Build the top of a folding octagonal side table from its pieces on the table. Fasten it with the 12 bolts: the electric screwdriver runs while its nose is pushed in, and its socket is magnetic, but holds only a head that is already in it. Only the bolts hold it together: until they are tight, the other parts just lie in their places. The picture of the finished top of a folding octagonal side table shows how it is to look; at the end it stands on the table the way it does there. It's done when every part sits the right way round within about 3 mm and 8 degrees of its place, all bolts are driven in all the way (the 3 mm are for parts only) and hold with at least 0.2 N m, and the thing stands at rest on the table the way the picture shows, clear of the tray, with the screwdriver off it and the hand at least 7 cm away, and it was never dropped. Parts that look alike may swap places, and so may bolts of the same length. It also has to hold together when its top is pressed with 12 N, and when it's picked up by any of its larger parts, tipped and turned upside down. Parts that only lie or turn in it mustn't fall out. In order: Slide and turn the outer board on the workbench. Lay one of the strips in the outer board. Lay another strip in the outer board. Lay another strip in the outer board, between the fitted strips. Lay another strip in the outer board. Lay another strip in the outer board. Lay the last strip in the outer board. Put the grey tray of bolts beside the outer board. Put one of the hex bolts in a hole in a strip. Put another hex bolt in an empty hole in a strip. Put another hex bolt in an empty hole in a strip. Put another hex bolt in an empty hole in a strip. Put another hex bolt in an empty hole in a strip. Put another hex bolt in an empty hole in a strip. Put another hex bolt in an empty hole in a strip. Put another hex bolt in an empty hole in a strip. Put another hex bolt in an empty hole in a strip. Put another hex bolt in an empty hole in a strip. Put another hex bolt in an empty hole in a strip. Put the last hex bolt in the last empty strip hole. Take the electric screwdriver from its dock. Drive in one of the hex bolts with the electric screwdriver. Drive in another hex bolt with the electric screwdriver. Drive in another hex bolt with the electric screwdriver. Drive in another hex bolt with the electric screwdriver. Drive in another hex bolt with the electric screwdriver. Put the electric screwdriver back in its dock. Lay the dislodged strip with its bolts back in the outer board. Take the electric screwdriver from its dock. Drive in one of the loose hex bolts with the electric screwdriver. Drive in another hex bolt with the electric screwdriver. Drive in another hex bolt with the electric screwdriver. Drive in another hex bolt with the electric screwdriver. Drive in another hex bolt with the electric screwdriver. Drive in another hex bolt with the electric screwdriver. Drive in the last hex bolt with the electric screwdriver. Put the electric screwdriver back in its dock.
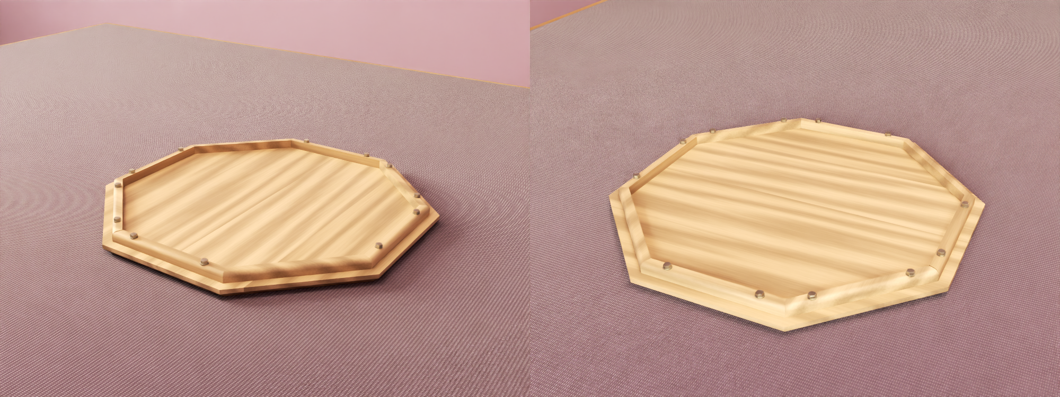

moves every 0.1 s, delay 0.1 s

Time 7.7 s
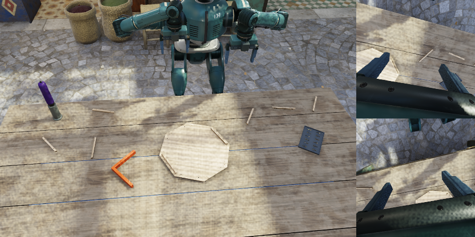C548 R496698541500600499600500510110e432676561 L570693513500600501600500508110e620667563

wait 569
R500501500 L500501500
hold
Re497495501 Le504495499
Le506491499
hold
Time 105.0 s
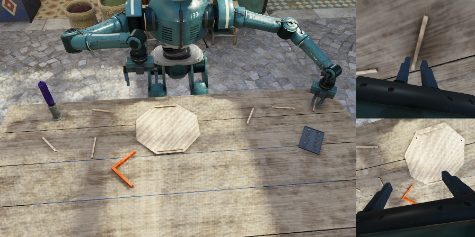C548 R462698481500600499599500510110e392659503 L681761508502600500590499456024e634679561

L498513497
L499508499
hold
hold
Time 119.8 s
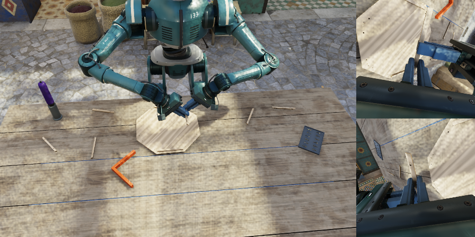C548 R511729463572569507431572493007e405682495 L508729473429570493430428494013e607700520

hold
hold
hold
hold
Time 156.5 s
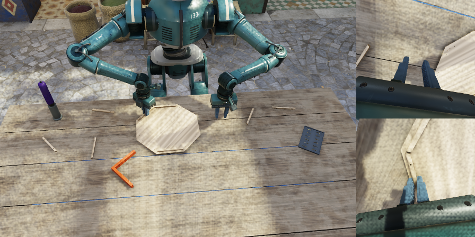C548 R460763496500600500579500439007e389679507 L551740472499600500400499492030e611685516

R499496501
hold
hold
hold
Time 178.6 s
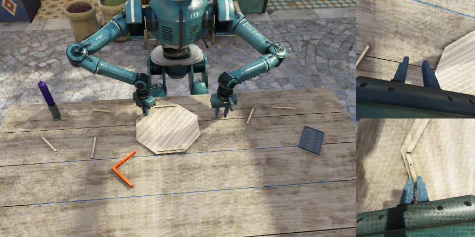C548 R460763496500600500578500438007e389679506 L551740472499600500400499492030e611685516

R500502500
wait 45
R499501500
R499499500
R499497501
R499496501
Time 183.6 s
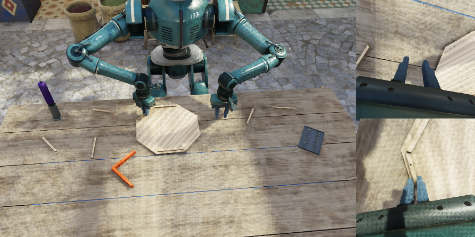C548 R459762496500600500578500438007e389679507 L551740472499600500400499492030e611685516

R499497501
hold
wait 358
R501501500
R503501500
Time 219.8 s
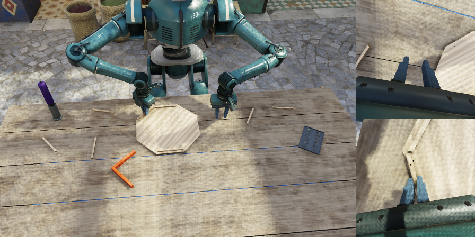C548 R459761497500600500578500438007e389679507 L551740472499600500400499492030e611685516

R503502500
hold
hold
R501501500
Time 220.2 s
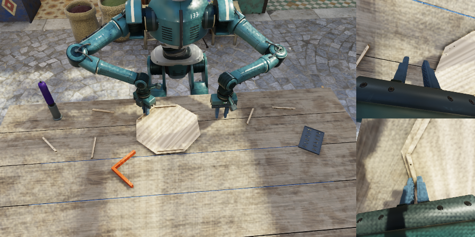C548 R460762496500600500578500438007e389679506 L551740472499600500400499492030e611685516

R501502499
hold
R500501500
R500501501
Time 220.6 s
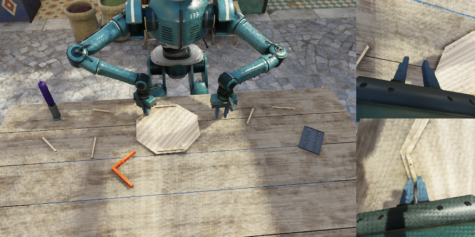C548 R460762496500600500578500438007e390679506 L551740472499600500400499492030e611685516

R500502501
R500503500
R500503500
R500504500
R500503500
R500502500
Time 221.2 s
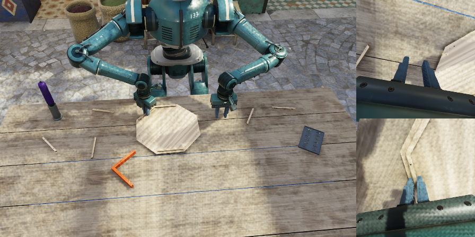C548 R460763496500600500578500438007e390680506 L551740472499600500400499492030e611685516

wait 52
R500502500500500500514
R500502500500500500505
hold
hold
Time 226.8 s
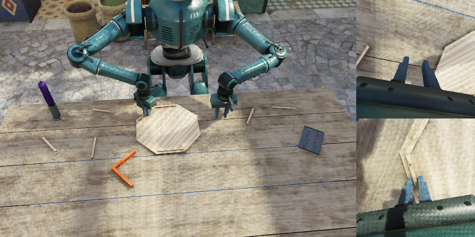C548 R461763496500600500579500438012e390680506 L551740472499600500400499492030e611685516

R500501501
R500500501
R500499501
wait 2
R500500499500500500487
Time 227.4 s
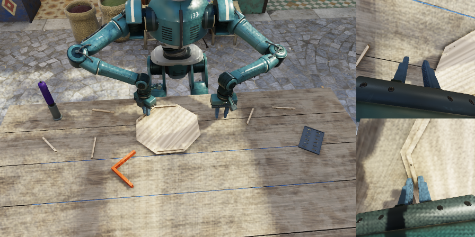C548 R461763496500600500578500438012e390680506 L551740472499600500400499492030e611685516

hold
R500500500
hold
hold
hold
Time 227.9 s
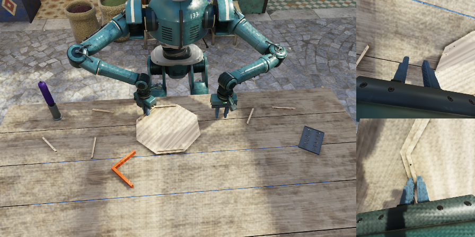C548 R461763496500600500578500438007e390680506 L551740472499600500400499492030e611685516

R499501500
R499502500
R500503500
R500502500
R500501500
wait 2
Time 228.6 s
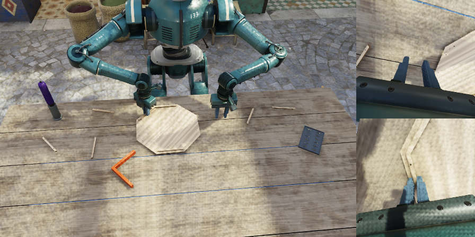C548 R461763496500600500579500438007e390680506 L551740472499600500400499492030e611685516

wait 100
R500501500500500500514
R500501500500500500512
hold
hold
R500499500 L499500501
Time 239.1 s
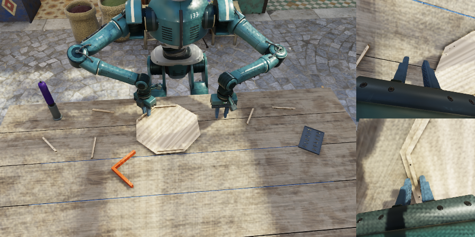C548 R461763496500600500579500438019e390680506 L551740472499600500400499492030e611685516

R500495500 L496500503500503500500
R500489499 L492501506500508500500
R498480497 L485504512500516500500
R495473492 L478506518500523500500
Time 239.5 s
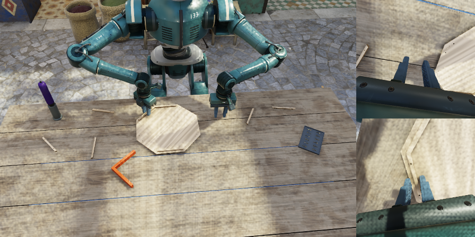C548 R460760496500600500579500438019e389678507 L549740474499600500400499500030e610686516

R489469484 L471507524500529500500
R483469475500500500510 L467508527500534500500
R479469469 L465509529500536500500
R477470467 L466509529500537500500
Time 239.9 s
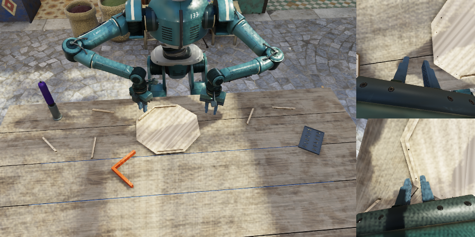C548 R455747488500600500579500438029e384671511 L537744484499600500410499543030e604688512

R477470466 L466509529500537500500
R477470466500500501500 L466509528500537500500
R478469466e498485503 L465509528500537500500
R479471469 L465509529500537500500
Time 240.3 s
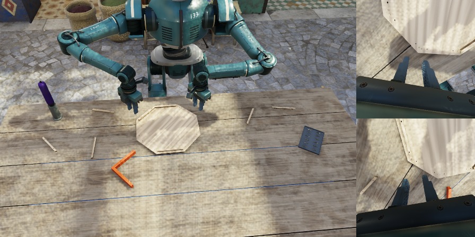C548 R445734474500600500579500438029e382665514 L523747495500600500444499583030e594691506

R481475472 L465508529501536501500
R484481478 L467509528501535500500
R490486484 L472507524500531500500
R494492491 L478506519500525500500
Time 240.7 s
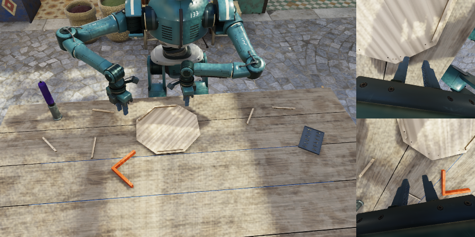C548 R438724463500600500578500438029e382662513 L508751507500600501493499600030e581693501

R497497496 L485504513500517501500
R499499498 L490503508500510501500
L495501504500505501500
hold
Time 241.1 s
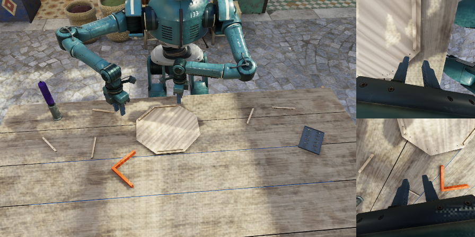C548 R437723462499600500579501438029e382662513 L502753511499600501517499599030e576693500

hold
hold
hold
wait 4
B500497500
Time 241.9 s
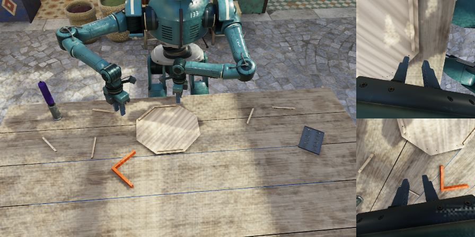C548 R437723462499600500579501438029e382662513 L502753511499600501517499599030e576693500

B500494500
B500490500
B500487500
B500484500
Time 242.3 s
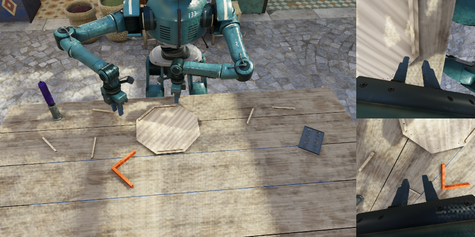C548 R433723461499600500578501438029e379662513 L499753511499600501517499599030e572693500

B500481500
B500478500
B500475500
B500472500
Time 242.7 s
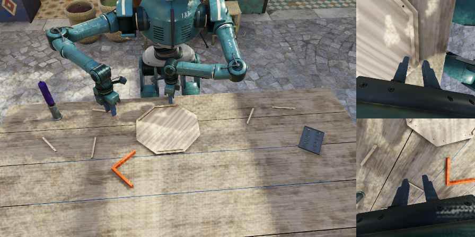C548 R423723460499600500578501438029e370662512 L488753510499600501517499599030e564693499

B500469500
B500467500
B500466500
B500464501
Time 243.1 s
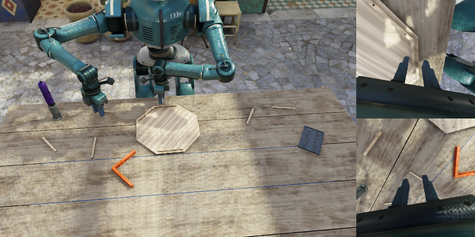C548 R409723459499600500578501438029e356662511 L475753509499600501517499599030e550693498

B500463501
B500461500
B500460500
B500459500
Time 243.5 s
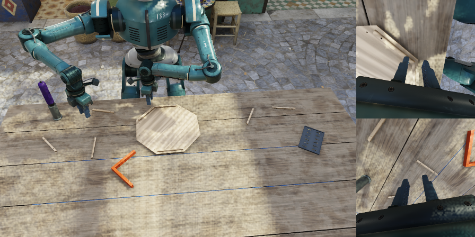C548 R393723457499600500579501438029e340662509 L458753507499600501516499599030e534693496

B500459500
B501460500
B501460500
B500460500
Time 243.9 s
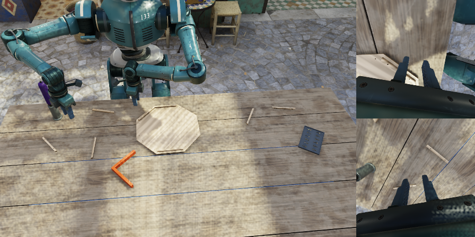C548 R376723456499600500579501438029e323662507 L441753505499600501516499599030e517693494

B500461500
B500462500
B500464500
B500465500
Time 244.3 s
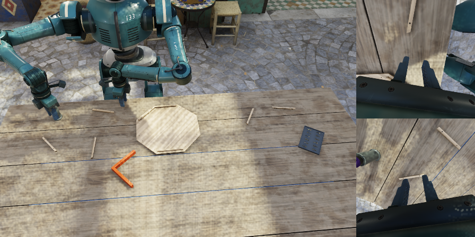C548 R362723454499600500579501438029e307662506 L427753504499600501516499599030e501693493

B500467500
B500469501
B500472501
B500475500
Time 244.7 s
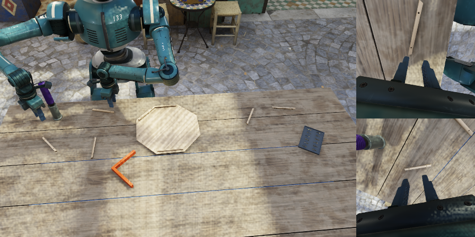C548 R348723453499600500579501438029e294662504 L413753503499600501516499599030e488693492

B500477500
B500480500
B500483500
B500487500
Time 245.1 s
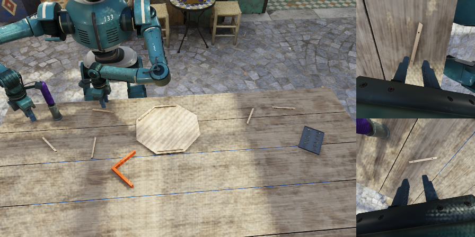C548 R341723452499600500579501438029e286662504 L406753502499600501516499599030e480693491

B500490500
B500493500
hold
hold
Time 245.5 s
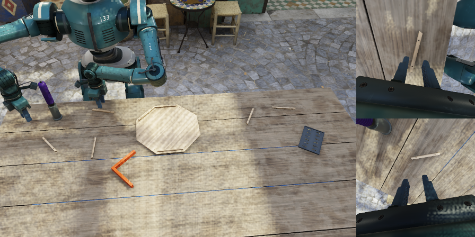C548 R337723452499600500579501438029e283662503 L403753502499600501516499599030e476693491

hold
hold
hold
hold
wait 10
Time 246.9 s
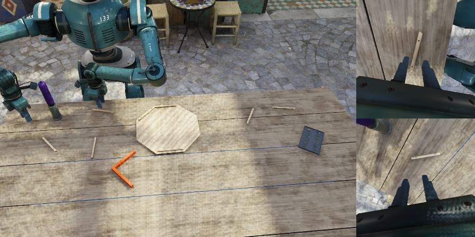C548 R338723452499600500579501438029e283662503 L403753502499600501516499599030e477693491

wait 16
L500501500500500500494
L500504500
L500509500
L500515500
L500520500
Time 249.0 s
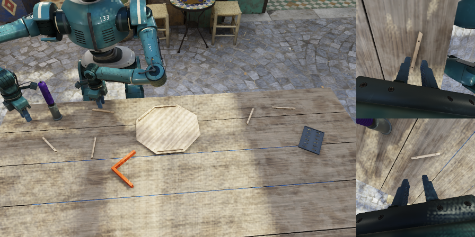C548 R338723452499600500579501438029e283662503 L403756502499600501516499599024e477695492

L500521499
L500518499500501499500
L500513499
L500510500500500500500
